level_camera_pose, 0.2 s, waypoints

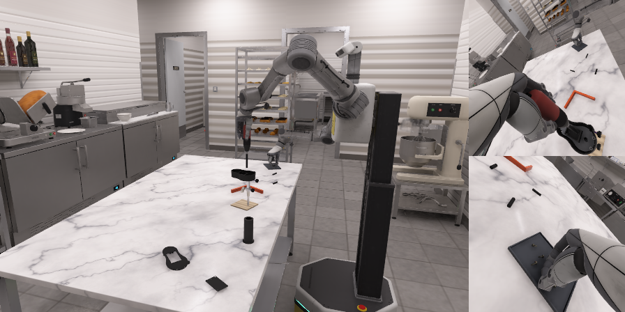R 293 658 2315, 0 100 0, -86 0 -51, 0, tips 19 45 122, 20 57 123, 7 48 69, -11 46 61. L 57 303 1584, 0 100 0, 23 0 -97, 26, tips 15 -30 133, 32 -74 135, 8 -71 135, -11 -68 131. Base. Camera 1424, 0 24 97, 100 0 0
R573664829500600500414500449000t500500500i500500500m500500500r500500500 L514576646500600500523500403026t500500500i500500500m500500500r500500500 B500500500

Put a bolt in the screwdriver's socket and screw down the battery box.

R573665829t500504498i500497498m500500501 L514575646500600500523500403010t500460482i490531487m500508497
